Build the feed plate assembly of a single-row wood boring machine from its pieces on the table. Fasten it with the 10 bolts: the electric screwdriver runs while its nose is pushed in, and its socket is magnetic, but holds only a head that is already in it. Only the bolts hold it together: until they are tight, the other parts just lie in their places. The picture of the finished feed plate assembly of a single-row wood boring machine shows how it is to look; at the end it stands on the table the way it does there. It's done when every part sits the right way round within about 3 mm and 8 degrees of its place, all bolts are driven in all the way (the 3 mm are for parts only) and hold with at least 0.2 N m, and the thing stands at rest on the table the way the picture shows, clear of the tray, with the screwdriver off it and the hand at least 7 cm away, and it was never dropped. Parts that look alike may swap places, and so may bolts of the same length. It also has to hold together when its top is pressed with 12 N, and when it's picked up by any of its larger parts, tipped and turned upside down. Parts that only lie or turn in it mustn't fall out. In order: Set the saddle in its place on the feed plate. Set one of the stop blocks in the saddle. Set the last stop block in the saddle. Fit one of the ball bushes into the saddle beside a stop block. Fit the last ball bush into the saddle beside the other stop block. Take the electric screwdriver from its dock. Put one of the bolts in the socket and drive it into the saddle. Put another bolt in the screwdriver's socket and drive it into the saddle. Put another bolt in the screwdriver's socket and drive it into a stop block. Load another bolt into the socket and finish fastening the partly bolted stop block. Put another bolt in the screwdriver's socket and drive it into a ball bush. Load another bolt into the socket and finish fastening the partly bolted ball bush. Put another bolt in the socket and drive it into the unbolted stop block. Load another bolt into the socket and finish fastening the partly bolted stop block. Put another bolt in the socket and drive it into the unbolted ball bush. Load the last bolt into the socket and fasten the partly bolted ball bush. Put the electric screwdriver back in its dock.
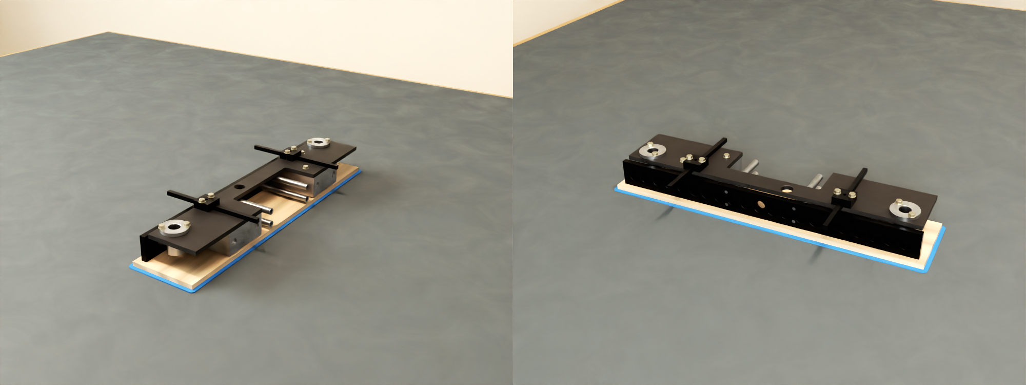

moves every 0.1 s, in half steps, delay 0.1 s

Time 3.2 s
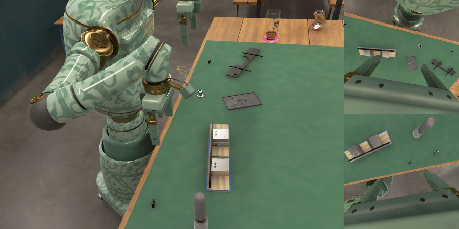C538 R482640417500600500475499403110e416611407 L506620515500600500527500596110e520562586

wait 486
L502498501
L511496506
R499498502 L532492521497496500500e518516528
L561486539496492502500e534532553
L589486562495488503500e540544571
L609494584496484502500e540556590
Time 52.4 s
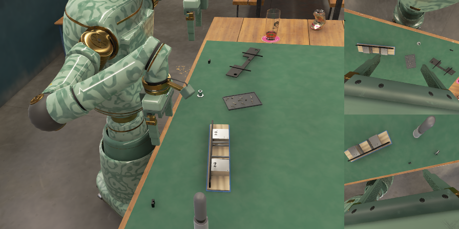C538 R482640417500600500475500403110e416611407 L516617521499600498523503597110e526568597

L620506606497482500500e536568602
L622516623500478500500e525574608
L611528632504476498500e512572603
L596536632507476498500e500568595
L572534618507480498500e491554578
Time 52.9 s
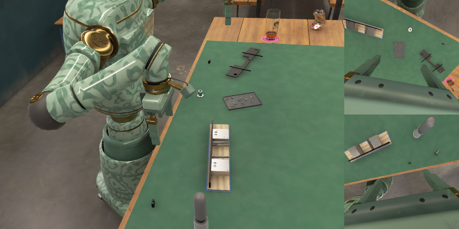C538 R482639417500600500475500403110e416610407 L547621553499600496503504600110e531588625

L548528593507484498500
L527516558507490498500e491522534
L509504523
hold
L498500499
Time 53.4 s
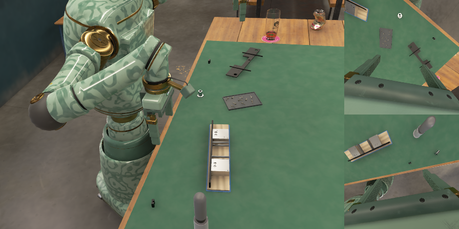C538 R482640417500600500475500403110e416611407 L557627570500600500493500600110e530593633

L499500502500500500500
hold
hold
hold
hold
hold
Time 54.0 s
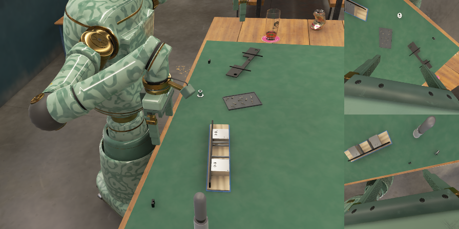C538 R482640417500600500475499403110e416611407 L557627570500600500493500600110e530593633

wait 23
L500500500500500500494
L502508507500496500500
L506520518500490500490
L512538533500482500500
L520554545500474500490
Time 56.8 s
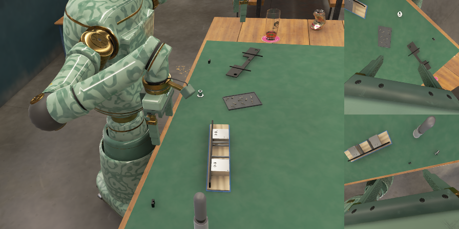C538 R482640417500600500475500403110e416611407 L558632574500600500485500599094e529596637

L524564550500470500500
L524568556500470500490
L524570559500470497500
L526570557500468497490
L524570556500468500500
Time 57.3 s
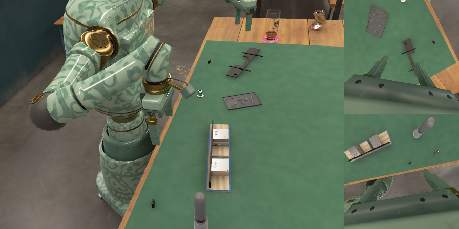C538 R482640417500600500475500403110e416611407 L566651589501600500457500590064e524607647

L524570556500470500491
L524570556501468498500
L524568559501468498490
L526568557500468497500
L524570556498468499490
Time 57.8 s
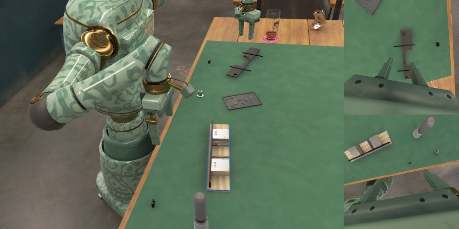C538 R482640417500600500475500403110e416611407 L573670604501600500432500573045e519616653

L523570555500470500500
L522568552501472498500
L518564541500476497500
L513558529500482497500
L507554516
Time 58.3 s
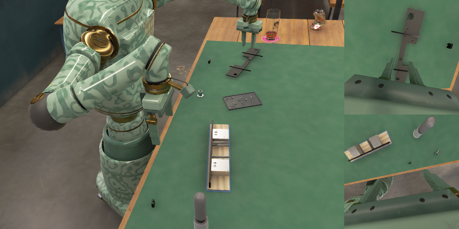C538 R482640417500600500475500403110e416611407 L578689617501600500416500554035e517622654

L503548505500498500500
L500544500
L498542499
L500530500
L500520500
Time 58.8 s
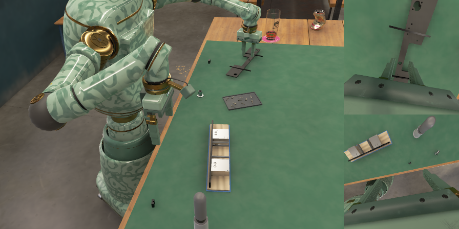C538 R482640417500600500475499403110e416611407 L579701618500600501415500553035e518627652

L498510499
hold
hold
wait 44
L500500500
L500504503
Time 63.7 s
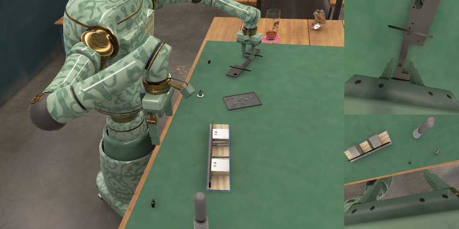C538 R482640417500600500475499403110e416611407 L579702617501600500415500553035e518628652

L501506506
L499508504502500501500
L499510502
L499510502
L499510502
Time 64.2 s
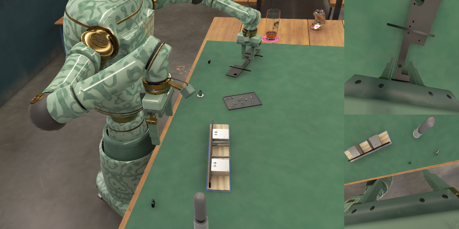C538 R482640417500600500475499403110e416611407 L579705618500600501416499554035e518629651

L498510499
L498512499
L499510502
L499508502
L500508500
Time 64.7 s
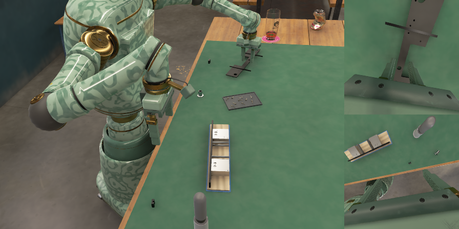C538 R482640417500600500475499403110e416611407 L578708618500600501415499553035e518630651

L500506500
hold
L500500500
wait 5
L500500500500500500465
hold
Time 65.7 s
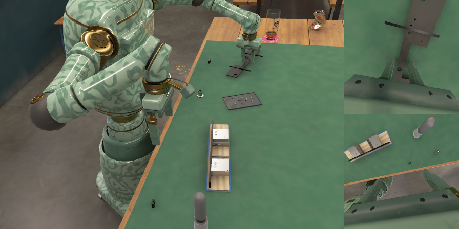C538 R482640417500600500475499403110e416611407 L579709618500600501415499553033e518630650

hold
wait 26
L497496500
L498492499
L500484500
L500476500
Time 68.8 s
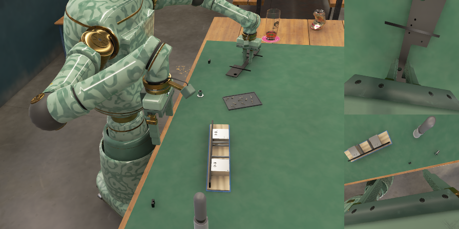C538 R482640417500600499475499403110e416611407 L579708618500600501415499553019e518630651

L500468500
L500464500
L498458499
L498452499
L500448500
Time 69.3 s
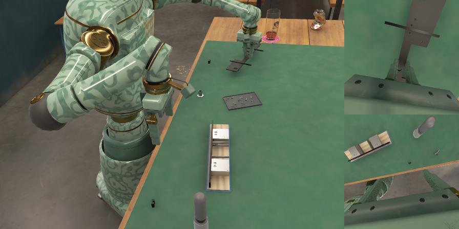C538 R482640417500600499475499403110e416611407 L579699618500600501415500553019e517626653

L499450502
L497452500
L498456499
L500464500
L500470500
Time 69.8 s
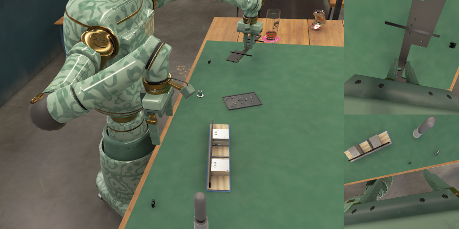C538 R482640417500600500475499403110e416611407 L579687618500600501415500553019e517622654

L500476500
L500482500
L500488500
hold
hold
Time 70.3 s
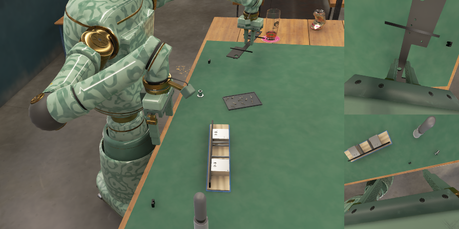C538 R482640417500600500475499403110e416611407 L579684618500600501416500553019e517621655

L497496500
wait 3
B499497500
B496490500
B493481500
B491473500
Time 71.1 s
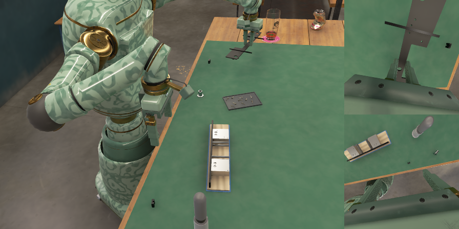C538 R480639414500600499475499403110e414611403 L576684615500600501415500553019e514621651

B488467500
B486462500
B485459500
B484455501
B483454501
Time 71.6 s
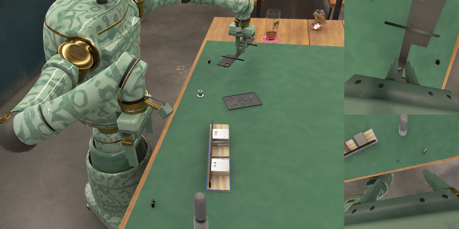C538 R467639395500600499475499403110e401611384 L563684596500600501415500553019e501621632

B483455500
B485457500
B487462500
B488468500
B490474500
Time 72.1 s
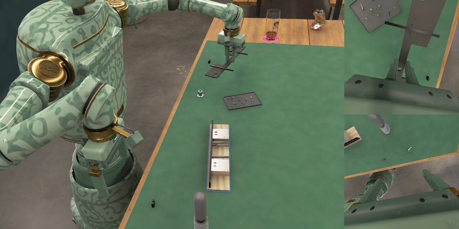C538 R453640375500600500475500403110e387611365 L549684577500600501415499553019e487621613

B493481500
B497490500
hold
hold
hold
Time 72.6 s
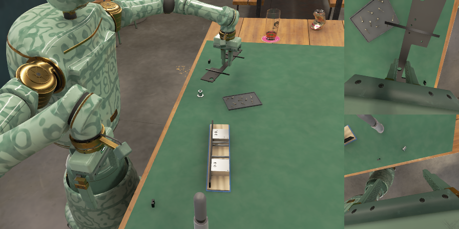C538 R450640371500600499475499403110e384611361 L546684573500600501415499553019e484621609

hold
hold
hold
hold
hold
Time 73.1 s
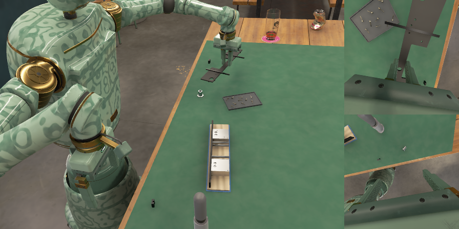C538 R450640371500600500475499403110e384611361 L546684573500600501415500553019e484621609

hold
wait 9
L498496499500502500500
L497496495500504500500
L497496487500508500500
L497494482500512500500
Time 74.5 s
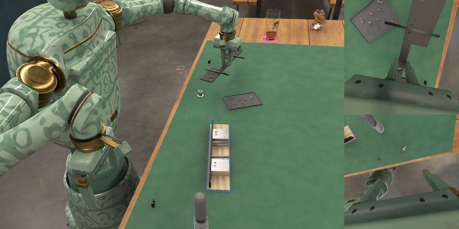C538 R450640371500600499475499403110e384611361 L546684571500600501417500556019e484621609

L493494477499516502500
L493496471499518502500
L491498464500524500500
L490496458500528500500
L488494454500532500500
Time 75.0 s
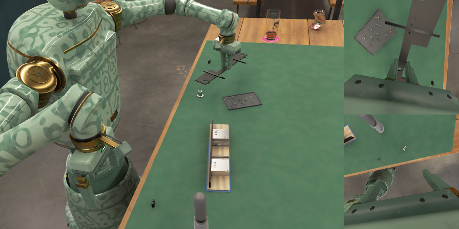C538 R450640371500600499475499403110e384611361 L544684563501600501431500572019e486622606

L488494449500534500500
L487496446500536503500
L487496446500536503500
L487494446500536500500
L487494446500536500500
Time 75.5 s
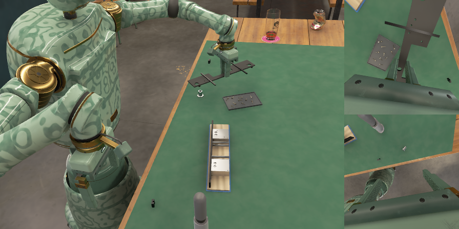C538 R450640371500600499475499403110e384611361 L541684548500600501460499592019e491624600

L487494443499536502500
L489496444499536502500
L487496446500536500500
L486496447500536500500
L486496445500536500500
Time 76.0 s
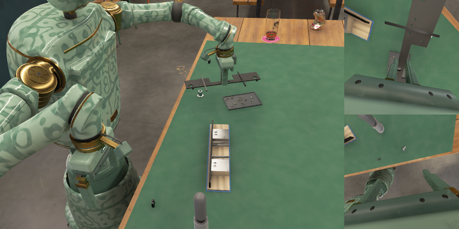C538 R450640371500600499475499403110e384611361 L538684532500600500495500600019e496626591

L486496445500536500500
L487494446500536500500
L487494446500538500500
L487496446500536500500
L487496446500536500500
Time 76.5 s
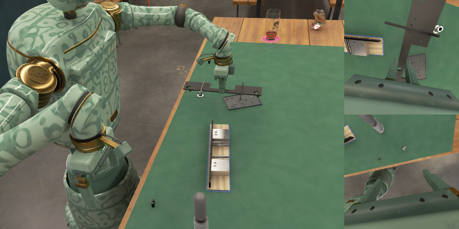C538 R450640371500600499475499403110e384611361 L534684517500600500531500595019e500628581

L487496446500536500500
L487496446500536500500
L487496446500536500500
L487496446500536500500
L485496446498536499500
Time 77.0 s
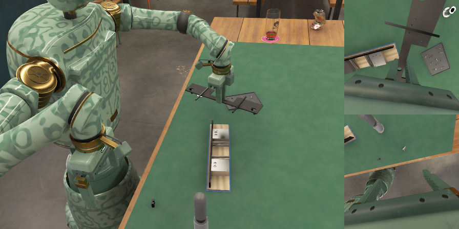C538 R450640371500600499475499403110e384611361 L531684502500600500563500578019e503629568

L485496446498536499500
L486494447500536500500
L489494447500536500500
L490494446500536500500
L487494446500536500500
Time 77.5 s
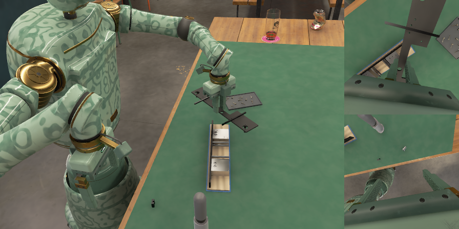C538 R450640371500600499475499403110e384611361 L528684486499600500587501550019e504631555

L487494446498536499500
L489496447500536497500
L488496449501536498500
L488496449500536500500
L489500450498532499500
